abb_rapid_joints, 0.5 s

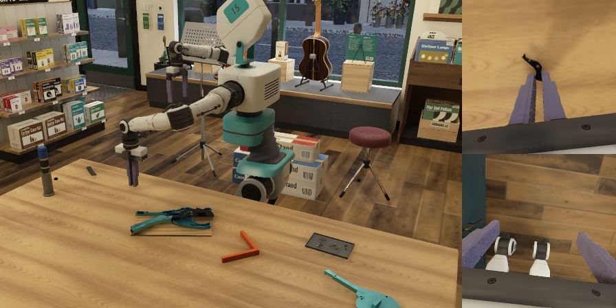R joints 103 19 -84 81 -79 102 -115, 485 -64 262, 0 0 -100, -1 -100 0, 128. L joints 18 90 -36 104 -95 73 -70, 352 502 32, 0 1 -100, -100 -9 0, 11. Torso joints 322. Base. Camera -793 1863 868, 41 -83 -37, -89 -45 1
T_ROB_R: MoveAbsJ [102.7,18.5,-83.7,81.4,-79.4,101.9,-115.0], vmax, fine, tool0;
T_ROB_R: g_MoveTo 128.0;
T_ROB_L: MoveAbsJ [18.3,89.8,-35.9,103.5,-95.0,73.1,-70.5], vmax, fine, tool0;
T_ROB_L: g_MoveTo 10.9;
Set_torso [322.5];
Set_base [0.0,0.0,0.0];

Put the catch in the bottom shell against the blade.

T_ROB_L: MoveAbsJ [15.4,100.6,-41.5,112.1,-89.8,62.4,-29.8], vmax, fine, tool0;
T_ROB_L: g_MoveTo 0.0;
Set_base [-0.1,0.0,0.0];
